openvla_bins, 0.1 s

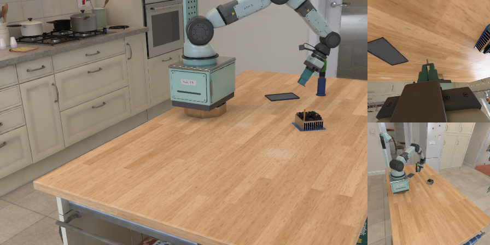R 542 -186 1986, -49 83 27, 6 34 -94, 6. Camera 642, -4 -94 -34

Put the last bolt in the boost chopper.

127 131 118 127 114 129 1
